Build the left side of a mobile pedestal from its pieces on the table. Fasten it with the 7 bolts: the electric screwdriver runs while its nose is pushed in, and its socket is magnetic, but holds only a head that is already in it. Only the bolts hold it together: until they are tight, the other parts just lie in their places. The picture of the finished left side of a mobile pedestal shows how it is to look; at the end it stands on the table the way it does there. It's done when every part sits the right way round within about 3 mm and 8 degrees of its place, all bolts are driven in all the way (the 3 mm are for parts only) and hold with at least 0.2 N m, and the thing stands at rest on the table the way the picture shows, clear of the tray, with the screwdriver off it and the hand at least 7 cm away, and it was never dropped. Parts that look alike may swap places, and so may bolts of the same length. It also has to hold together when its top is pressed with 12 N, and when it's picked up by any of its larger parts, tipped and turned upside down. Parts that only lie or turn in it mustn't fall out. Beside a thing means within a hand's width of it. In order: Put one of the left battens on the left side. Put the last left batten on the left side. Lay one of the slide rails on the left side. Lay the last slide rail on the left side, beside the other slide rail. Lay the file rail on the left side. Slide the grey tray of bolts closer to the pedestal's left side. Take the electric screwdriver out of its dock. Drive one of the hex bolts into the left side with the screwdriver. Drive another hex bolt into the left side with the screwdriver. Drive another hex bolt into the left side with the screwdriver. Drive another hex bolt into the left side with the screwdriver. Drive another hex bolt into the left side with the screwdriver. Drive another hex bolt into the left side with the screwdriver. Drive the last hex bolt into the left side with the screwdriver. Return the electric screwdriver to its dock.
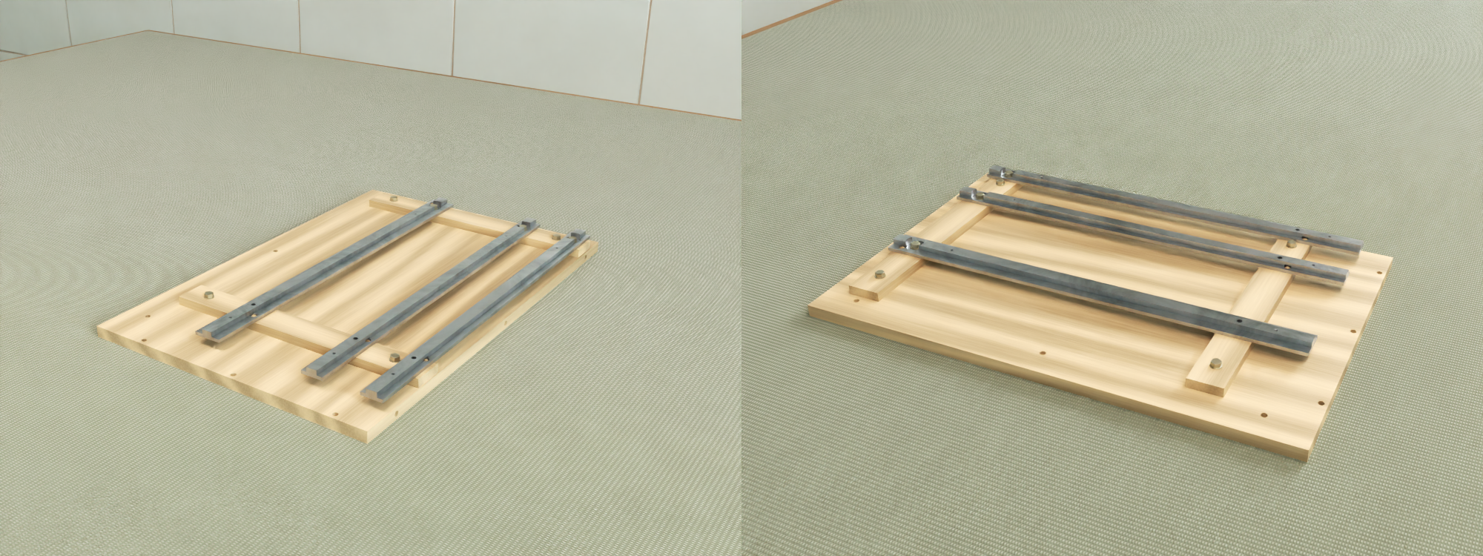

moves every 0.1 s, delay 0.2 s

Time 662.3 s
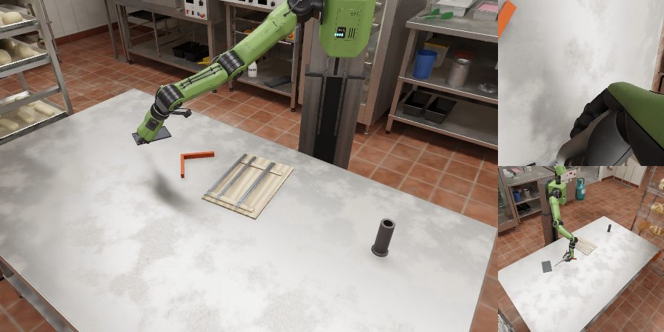C537 R401685540454554570460558429021t516521624i523557625m506558625r490544557e479635578

R497515519512490498500
R498513516510492498500
R499510512507494498500
R500508508505495499500
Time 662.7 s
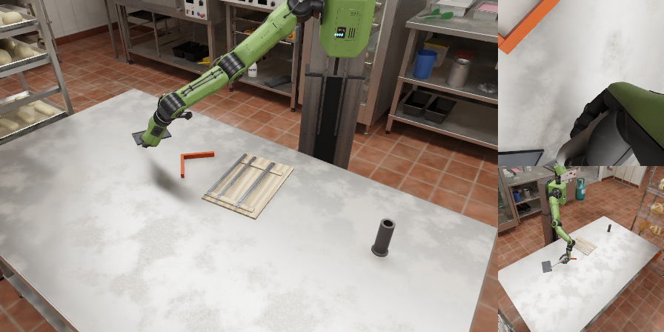C537 R399693549443543571473571435021t516521624i523557625m506558625r490544557e480637581

R500507506504496499500
R500507505503497499500
R501507503502497499500
R502507502502497499500t497519495
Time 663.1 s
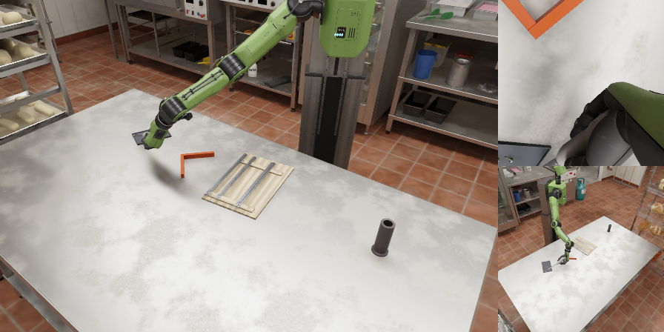C537 R399696552439539570479576439021t516521624i523557625m506558625r490544557e480638582

hold
hold
Ri499493498
Rr500500499
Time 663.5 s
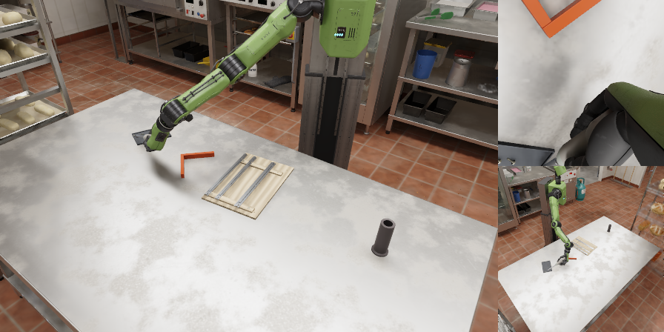C537 R399699553438538568482578440021t516521624i523557625m506558625r490544557e481639582

R500499500m500491495
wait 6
Rt498519495
hold
hold
hold
Rt499518496
hold
hold
hold
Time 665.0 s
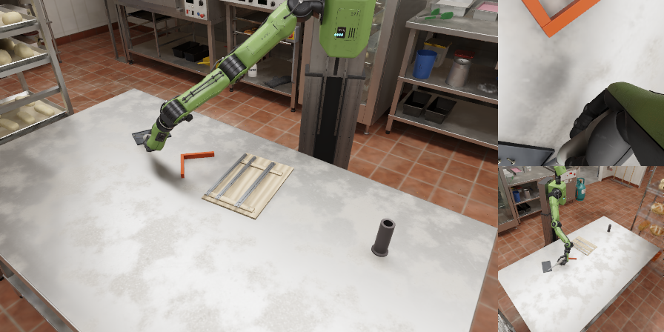C537 R399699553438538568482578440021t516521624i524557625m506558625r489543557e480639582

hold
Ri498492497
hold
hold
hold
Rm499491496
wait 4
R500496499
R499492499500501500500
R498487498500502500500
R497482498501502500500
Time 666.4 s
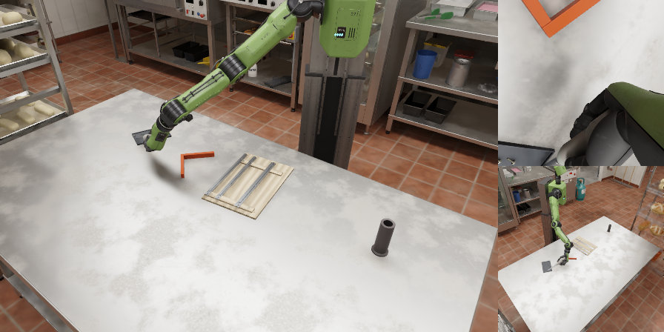C537 R399698553438538569482578440021t516521624i524557625m505558625r489543557e480638582

R497480498501502500500
R498481499501503500500
R499486500
hold
